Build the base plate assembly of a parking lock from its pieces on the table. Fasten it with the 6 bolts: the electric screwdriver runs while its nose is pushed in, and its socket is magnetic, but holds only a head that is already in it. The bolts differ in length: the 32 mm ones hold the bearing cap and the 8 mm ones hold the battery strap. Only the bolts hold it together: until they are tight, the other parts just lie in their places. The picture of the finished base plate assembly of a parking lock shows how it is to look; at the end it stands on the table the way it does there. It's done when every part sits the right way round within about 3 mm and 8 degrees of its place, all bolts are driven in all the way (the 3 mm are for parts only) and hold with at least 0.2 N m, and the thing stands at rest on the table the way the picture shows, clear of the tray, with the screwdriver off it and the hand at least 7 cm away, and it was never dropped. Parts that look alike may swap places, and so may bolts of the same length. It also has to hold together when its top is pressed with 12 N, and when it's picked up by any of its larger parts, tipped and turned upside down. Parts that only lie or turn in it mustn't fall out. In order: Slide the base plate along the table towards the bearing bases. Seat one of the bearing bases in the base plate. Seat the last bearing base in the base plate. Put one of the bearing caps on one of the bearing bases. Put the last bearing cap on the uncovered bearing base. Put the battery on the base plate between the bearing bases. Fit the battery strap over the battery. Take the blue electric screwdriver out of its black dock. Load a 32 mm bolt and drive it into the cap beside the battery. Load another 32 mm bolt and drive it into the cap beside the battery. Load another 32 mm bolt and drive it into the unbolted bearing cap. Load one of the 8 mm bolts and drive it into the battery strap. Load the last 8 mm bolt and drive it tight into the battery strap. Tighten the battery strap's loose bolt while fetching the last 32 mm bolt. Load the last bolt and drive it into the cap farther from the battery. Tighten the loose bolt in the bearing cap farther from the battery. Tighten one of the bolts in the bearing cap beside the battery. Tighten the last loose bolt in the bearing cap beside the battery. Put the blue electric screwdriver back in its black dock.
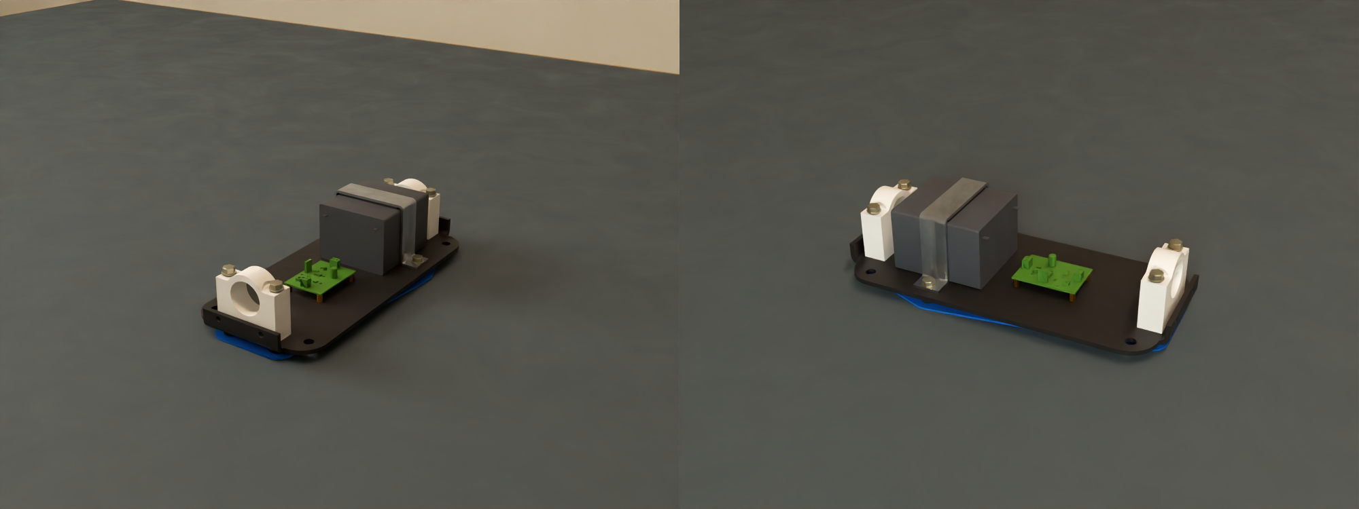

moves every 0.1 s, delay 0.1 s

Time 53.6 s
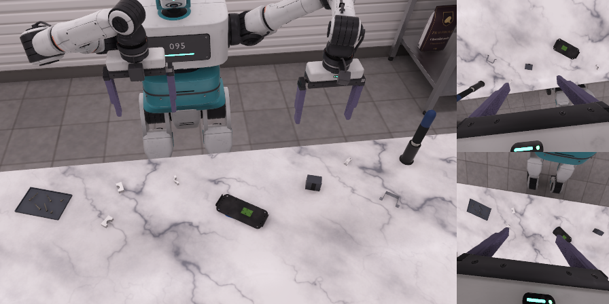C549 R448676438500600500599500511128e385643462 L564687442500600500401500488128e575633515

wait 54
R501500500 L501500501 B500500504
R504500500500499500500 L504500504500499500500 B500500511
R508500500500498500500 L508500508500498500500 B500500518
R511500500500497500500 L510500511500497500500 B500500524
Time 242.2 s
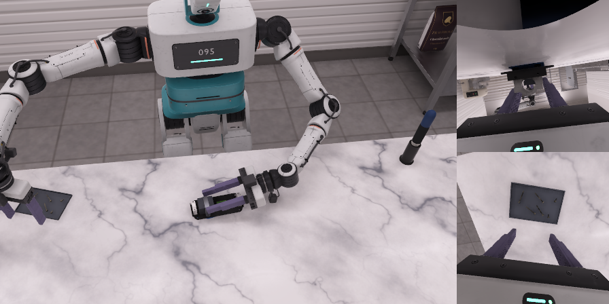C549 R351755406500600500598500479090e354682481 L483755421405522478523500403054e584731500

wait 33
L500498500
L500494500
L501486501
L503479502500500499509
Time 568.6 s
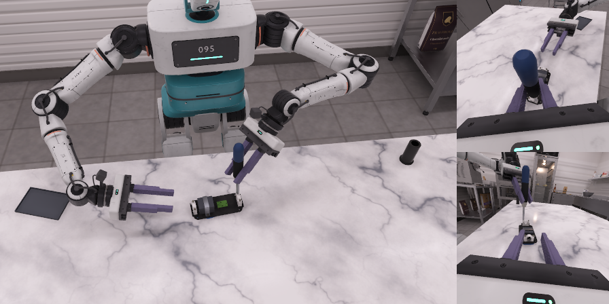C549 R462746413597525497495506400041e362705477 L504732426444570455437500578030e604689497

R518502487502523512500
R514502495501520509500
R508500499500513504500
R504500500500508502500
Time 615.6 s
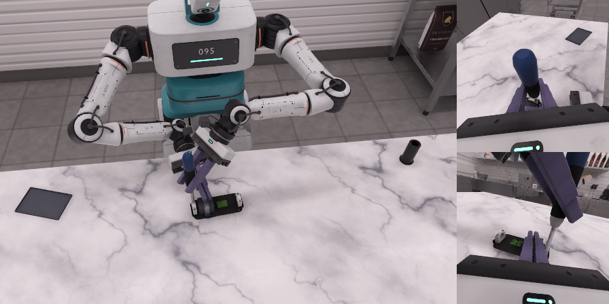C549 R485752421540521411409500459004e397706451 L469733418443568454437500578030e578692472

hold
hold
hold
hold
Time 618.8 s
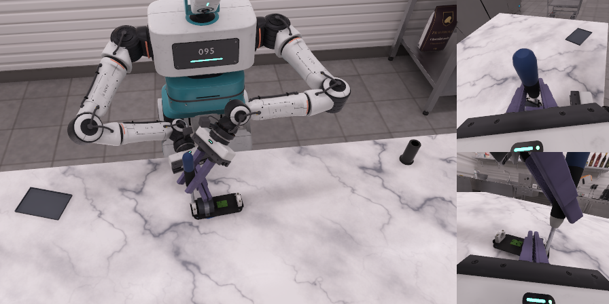C549 R485752421540521411409500459004e397706451 L469733418443568454437500578031e578692473

hold
hold
hold
hold
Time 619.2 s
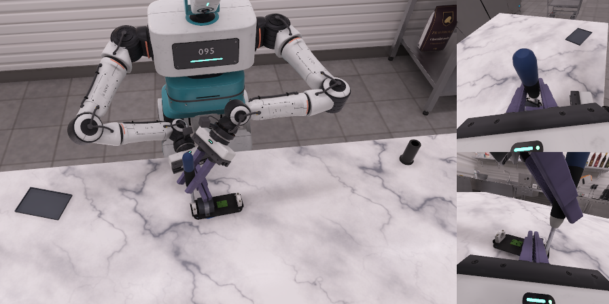C549 R485752421540521411409500459004e397706451 L469733418443568454437500578031e578692473

hold
hold
hold
hold
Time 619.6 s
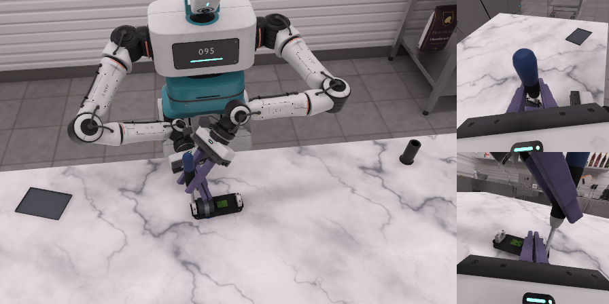C549 R485752421540521411409500459004e397706451 L469733418443568454437500578031e578692473

hold
hold
hold
hold
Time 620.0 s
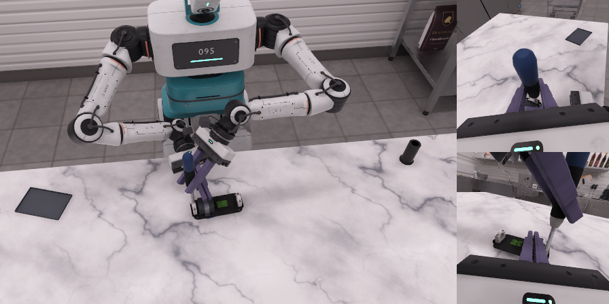C549 R485752421540521411409500459004e397706451 L469733418443568454437500578031e578692473

hold
hold
hold
hold
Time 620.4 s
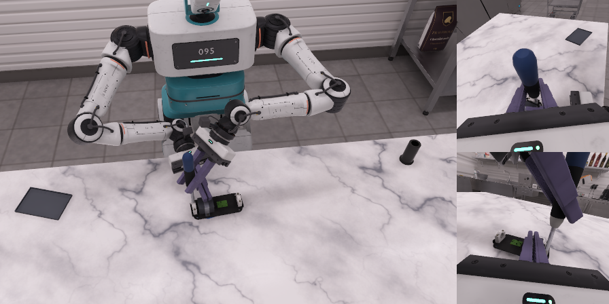C549 R485752421540521411409500459004e397706451 L469733418443568454437500578031e578692473

hold
hold
hold
L500502500
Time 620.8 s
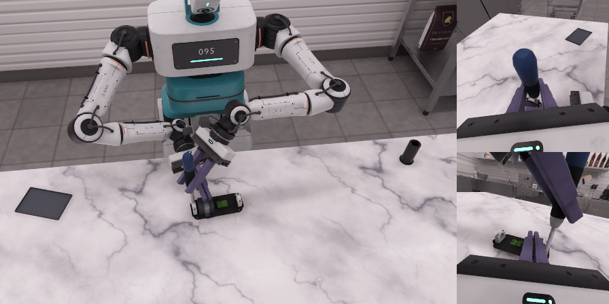C549 R485752421540521411409500459004e397706451 L469733418443568454437500578031e578692473

L500498500
L500495499
L501492498
L502490493
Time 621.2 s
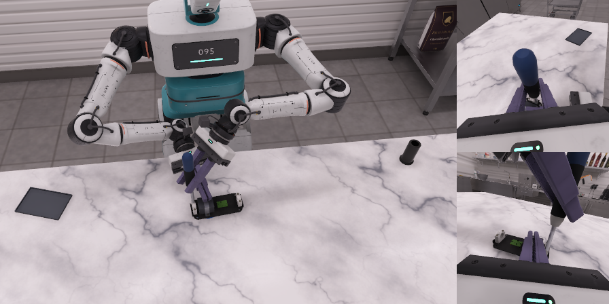C549 R485752421540521411409500459004e396706451 L469733418443568454437499578031e578692472

R499504501 L504493485
R499503500 L508498475501499500500
R499501500502500500500 L513499468502498500500
R500495498504501496500 L523499470504496499500
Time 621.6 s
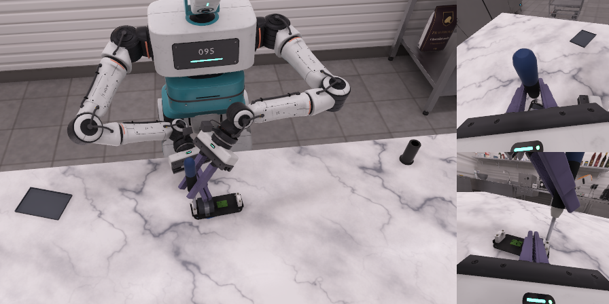C549 R485752421540522411409500459004e396706451 L471730409443569455436499577031e577690472

R501487495507502490540 L533499476506493499500e507491503
R501478490513504480540 L543498487509489498500
R500473485520507470540 L549498496511485497500
R500471482525510462540 L551498500511484497500
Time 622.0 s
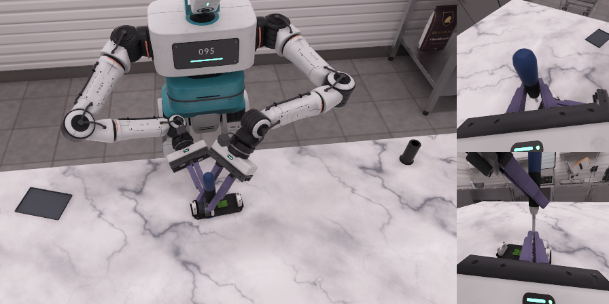C549 R485743416541528413411534469004e389702453 L490730401453577456425491565031e582686474

R500470480529512458540e475490510 L552498502511484497500
R501471479530513458540 L554500504511483496500
R502472480530514458540 L554500505510483496500e516487513
R501478484531516459540 L553499506509483496500
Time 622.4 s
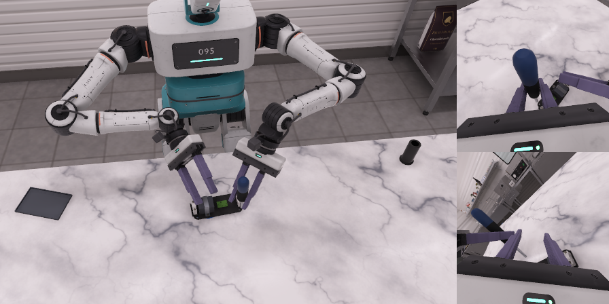C549 R485732408545537419443582506070e381700456 L511730402466584459412486545031e588683478

R501485489532518460529 L553499507509482496500
R500493495533518461500 L555501507508482495500
R499497499533519462500 L557499507507482495500
R498499501533521463500e496514504 L558497509506481495500e514491516
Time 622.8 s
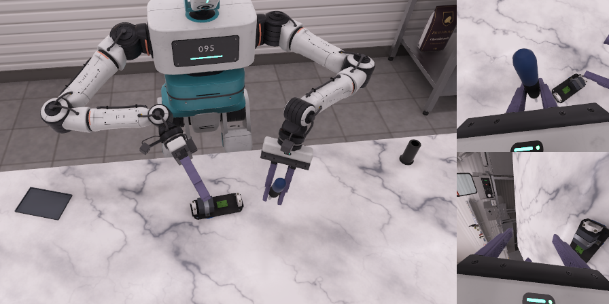C549 R486726404550547427506582557109e378700459 L535730405482591463402488518031e595679485

R498500502534522464500 L558497511506481495500
R498500501535523466500 L558496512505481495500
R498499501535524467500 L557494513504481495500
R498501502536525468500 L557494514503481494500e512493518
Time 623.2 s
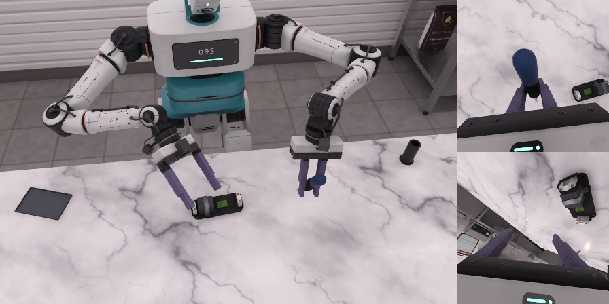C549 R485726405554555436562525574109e377706461 L560729410499595467401494488031e602676492

R497501501536526469500 L557494515502481494500
R498500501537526471500e504510502 L557494516501481494500
R498500502537527472500 L557494516501481494500
R497500502538528473500 L556493516500481493500
